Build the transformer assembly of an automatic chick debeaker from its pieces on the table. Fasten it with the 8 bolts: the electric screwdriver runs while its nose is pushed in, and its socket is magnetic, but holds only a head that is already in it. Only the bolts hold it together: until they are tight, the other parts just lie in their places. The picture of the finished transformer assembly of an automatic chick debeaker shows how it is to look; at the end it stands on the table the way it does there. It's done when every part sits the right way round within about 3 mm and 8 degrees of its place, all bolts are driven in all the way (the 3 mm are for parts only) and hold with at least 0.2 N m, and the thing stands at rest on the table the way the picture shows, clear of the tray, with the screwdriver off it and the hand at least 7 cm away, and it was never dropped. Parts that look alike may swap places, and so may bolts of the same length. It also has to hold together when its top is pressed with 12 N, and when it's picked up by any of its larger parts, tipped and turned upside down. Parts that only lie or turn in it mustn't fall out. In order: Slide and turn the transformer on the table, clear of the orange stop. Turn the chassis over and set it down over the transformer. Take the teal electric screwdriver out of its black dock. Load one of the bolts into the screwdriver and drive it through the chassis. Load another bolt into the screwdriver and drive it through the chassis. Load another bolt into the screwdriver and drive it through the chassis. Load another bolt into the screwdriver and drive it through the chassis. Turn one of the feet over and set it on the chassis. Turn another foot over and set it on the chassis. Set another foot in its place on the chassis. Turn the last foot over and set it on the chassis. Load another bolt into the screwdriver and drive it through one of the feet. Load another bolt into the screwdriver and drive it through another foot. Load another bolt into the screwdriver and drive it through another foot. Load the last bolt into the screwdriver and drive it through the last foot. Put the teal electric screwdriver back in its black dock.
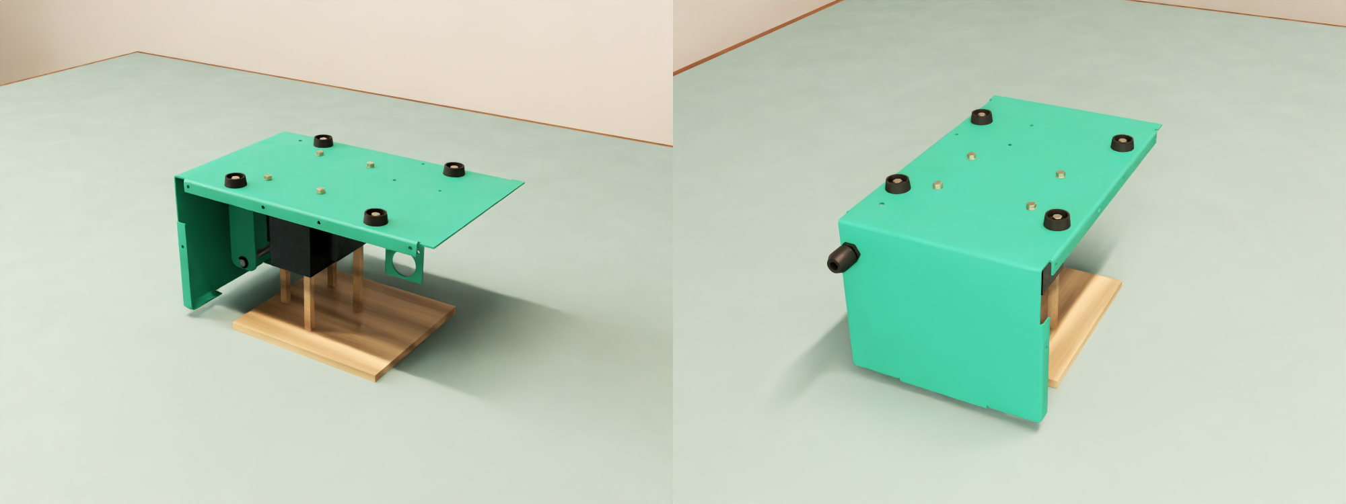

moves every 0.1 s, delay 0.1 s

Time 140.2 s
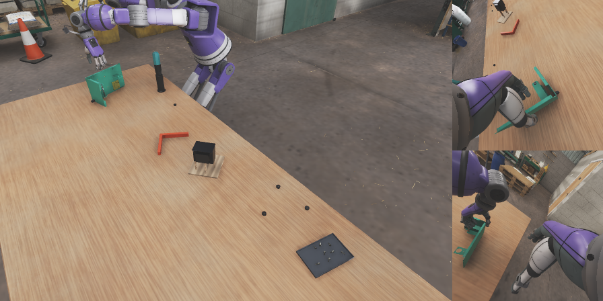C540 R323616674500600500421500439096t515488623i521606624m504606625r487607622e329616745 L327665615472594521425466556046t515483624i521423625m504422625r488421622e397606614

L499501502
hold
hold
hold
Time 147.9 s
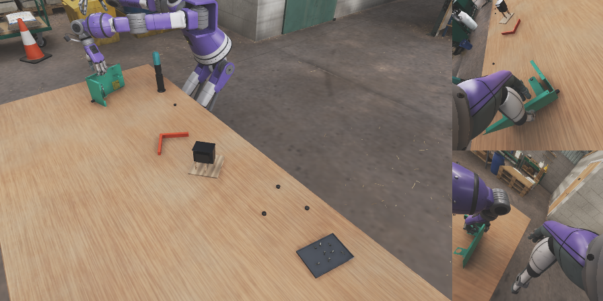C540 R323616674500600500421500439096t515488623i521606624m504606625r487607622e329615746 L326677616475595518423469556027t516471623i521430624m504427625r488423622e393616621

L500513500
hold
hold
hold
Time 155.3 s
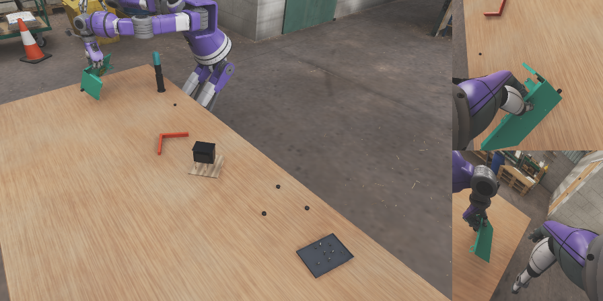C540 R323616674500600500421500439096t515488623i521606624m504606625r487607622e329617745 L324667614453581534434442548000t516456624i521445625m505448626r488451620e404615603

L502492498510500513500m500514491r501503499
L502491499509500513500
L502491499510500514500
L502490499510500514500t503465479m502512493r500502499e524508482
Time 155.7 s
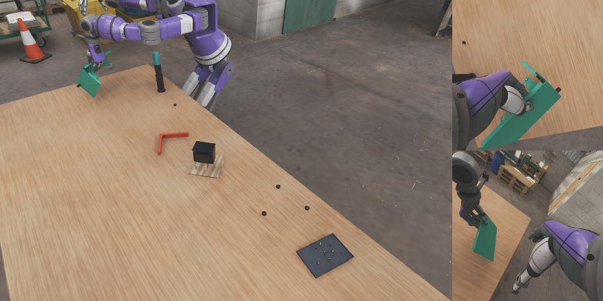C540 R323616674500600500421500439096t515488623i521606624m504606625r487607622e329617745 L324663614438565544447424538000t516456624i521445625m503449625r488451620e413618592

L502490499510500513500
L502490500510500513500
L502492500510500514500
L502491499509500514500
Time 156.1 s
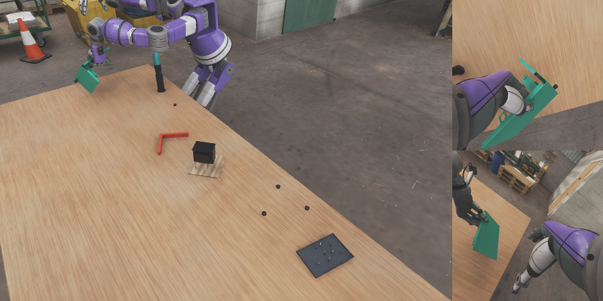C540 R323616674500600500421500439096t515488623i521606624m504606625r487607622e329616745 L324659614427544552464410526000t516456624i521445625m502448625r488452620e423623586

L502491499510500513500
L501492500510501513500t502465479
L501493500510501514500
L501493500509500514500r500501500
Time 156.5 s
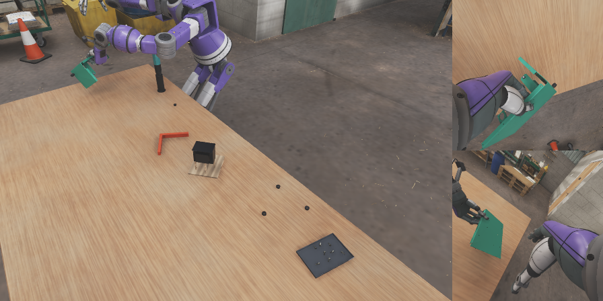C540 R323616674500600500421500439096t515488623i521606624m504606625r487607622e329616745 L324655614421521557483402512000t516456624i521446625m502448625r488452620e431630582

L501492500510500514500m503513493e516516496
L500492500510500513500
L500493499510500514500t502464479r500502499
L500493500510500514500
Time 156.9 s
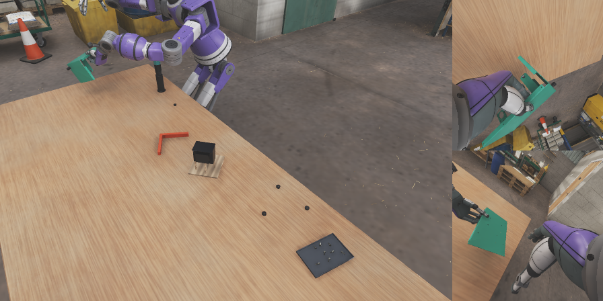C540 R323616674500600500421500439096t515488623i521606624m504606625r487607622e329617745 L324651614419497559502400499000t516457624i521446625m501448625r488452620e438637580

L500493500510500514500
L500492501510500514500
L500492501510500514500t501464479
L500493501509500512500
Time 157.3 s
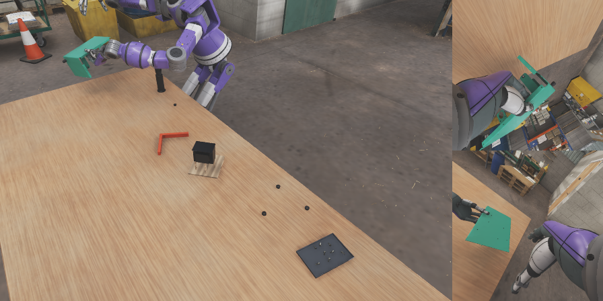C540 R323616674500600500421500439096t515488623i521606624m504606625r487607622e329617745 L324647614422473556522404484000t516457624i521446625m501448625r488452620e442646582

L500495501505500507500
L500498501502500503500
L500498501501500502500
Lt501464479
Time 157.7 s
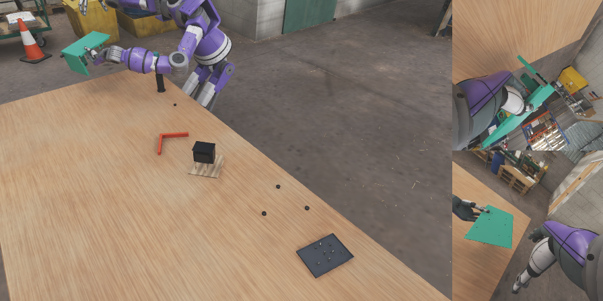C540 R323616674500600500421500439096t515488623i521606624m504606625r487607622e329617745 L324645614426461554532408477000t516457624i521446625m501448625r488452620e443652584

Lm504514492r501501500
L500499501502500501500t500464479
hold
Lr500502499
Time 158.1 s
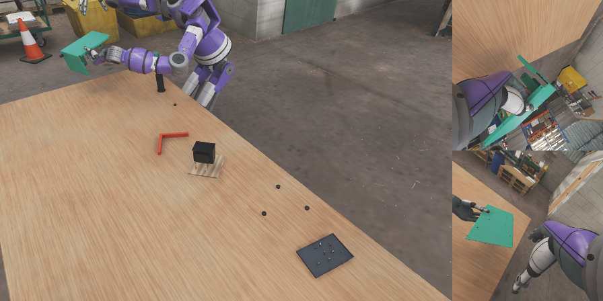C540 R323616674500600500421500439096t515488623i521606624m504606625r487607622e329617745 L324645614426460554533408476000t516457624i521446625m502448625r488452621e443652584

hold
hold
hold
hold
hold
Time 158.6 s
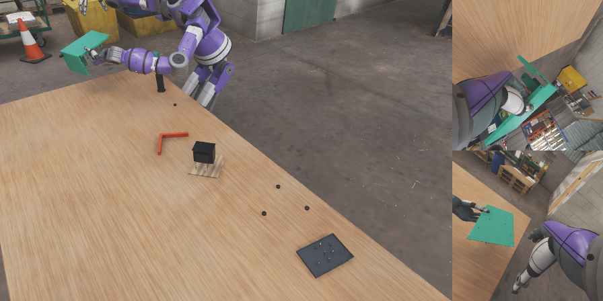C540 R323616674500600500421500439096t515488623i521606624m504606625r487607622e329617745 L324645614426460553533409476000t516457624i521446625m503448625r488452621e443653584

Lt499464479
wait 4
Lm502515491
hold
hold
Lm500515492
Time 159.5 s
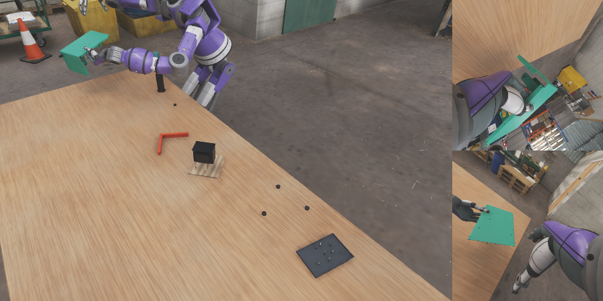C540 R323616674500600500421500439096t515488623i521606624m504606625r487607622e329617745 L324645614426460553533409476000t516457624i521447624m505447626r488452621e443653584

Lt499464479
hold
Lm502515491
Lr500501500
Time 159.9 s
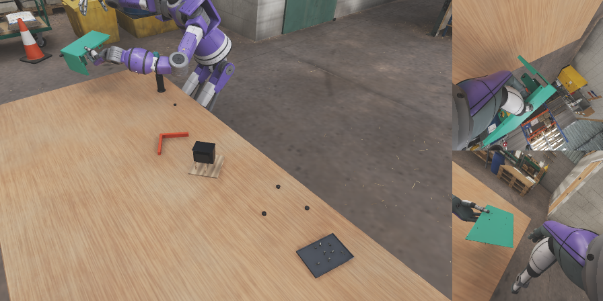C540 R323616674500600500421500439096t515488623i521606624m504606625r487607622e329617745 L324645614426460553533409476000t515457624i520447624m503448625r488452620e443653584

hold
hold
Lr501503499
hold
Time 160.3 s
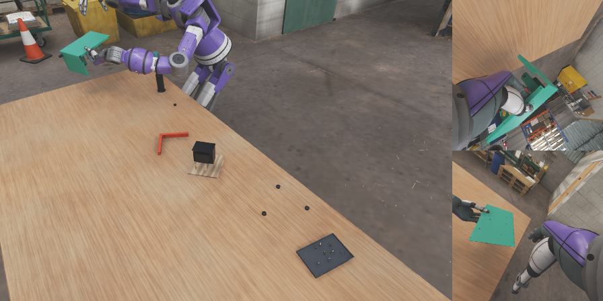C540 R323616674500600500421500439096t515488623i521606624m504606625r487607622e329617745 L324645614426460553533409476000t515457624i521447624m503447626r488451621e443653584

hold
hold
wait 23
Lm502516491
hold
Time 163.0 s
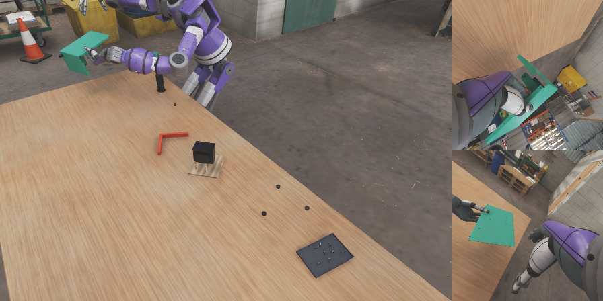C540 R323616674500600500421500439096t515488623i521606624m504606625r487607622e329617745 L324645614426460553533409476000t515457624i521447624m503447626r488452621e443653584

Li499522488
hold
hold
Li499523488
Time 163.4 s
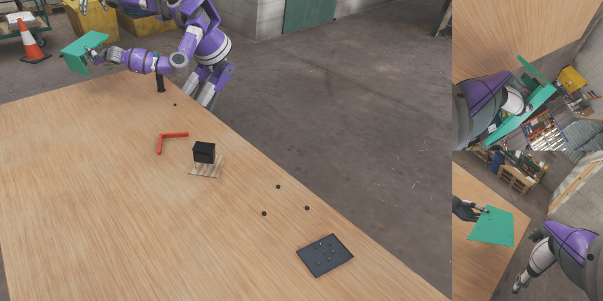C540 R323616674500600500421500439096t515488623i521606624m504606625r487607622e329617745 L324645614426460553533409476000t515457624i520446624m503448625r488452621e443653584

Lr500502499
hold
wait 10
Lt500465479
hold
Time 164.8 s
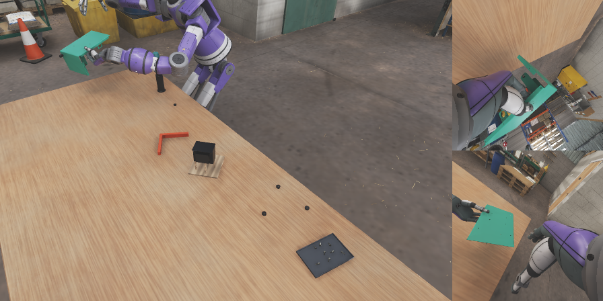C540 R323616674500600500421500439096t515488623i521606624m504606625r487607622e329617745 L324645614426460553533409476000t515457624i521447624m503448625r488452621e443653584

hold
hold
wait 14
Lm502516490
hold
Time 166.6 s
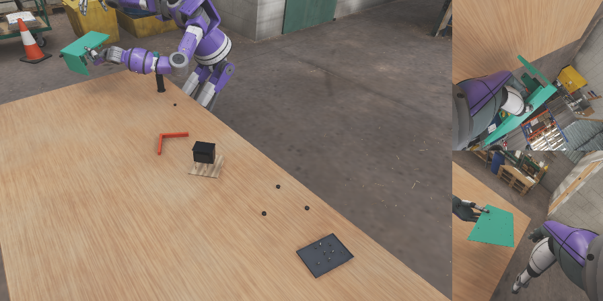C540 R323616674500600500421500439096t515488623i521606624m504606625r487607622e329617745 L324645614426460553533409476000t515457624i521447624m503448625r488452621e443653584

Lm502516491
Li498522489m500515492
Li498521489
hold
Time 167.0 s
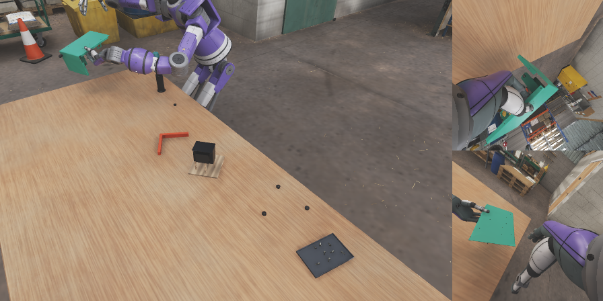C540 R323616674500600500421500439096t515488623i521606624m504606625r487607622e329617745 L324645614426460553533409476000t515458624i521447624m506447626r488452621e443653584

Lm498512493
Lm497512494
Lm497512493
Lt501464479m499514492
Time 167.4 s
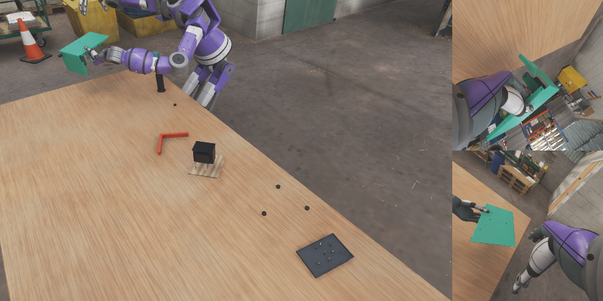C540 R323616674500600500421500439096t515488623i521606624m504606625r487607622e329617745 L324645614426460553533409476000t515458624i521447624m506447626r488452621e443653584

Lm500515491
Lm502516490
Lm503516491
Lm500514492
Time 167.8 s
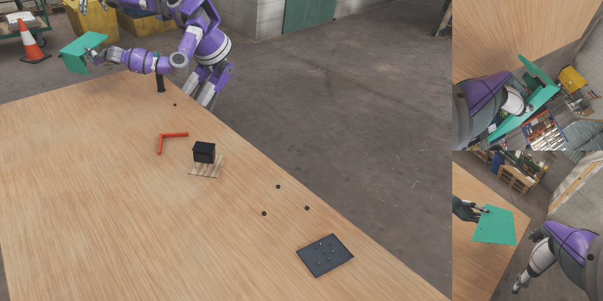C540 R323616674500600500421500439096t515488623i521606624m504606625r487607622e329617745 L324645614426460553533409476000t515458624i522447624m505448625r488452621e443653584

Lr500503498
Lm500513493
Lm497512494
Li498520490m496511495
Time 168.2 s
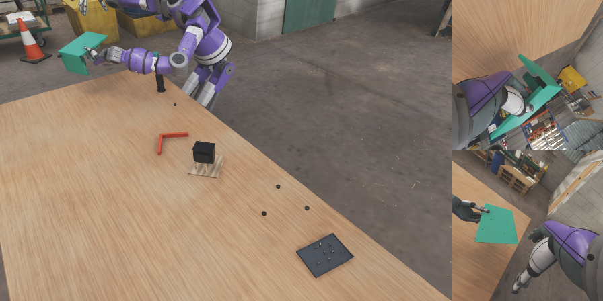C540 R323616674500600500421500439096t515488623i521606624m504606625r487607622e329617745 L324645614426460553533409476000t515458624i522448624m509447626r487452621e443653584

Lm496512494
Lt501464480i498521489m501516491r501502499
Li499522488
Lm502516491
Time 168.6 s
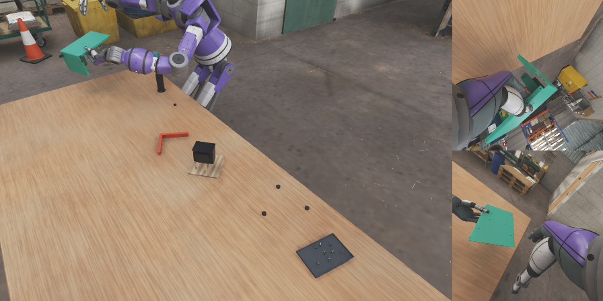C540 R323616674500600500421500439096t515488623i521606624m504606625r487607622e329617745 L324645614426460553533409476000t514457624i520447625m504448625r487452620e443653584

Li498521489m501515492
Lm500514492
hold
Lt502464479m501515491
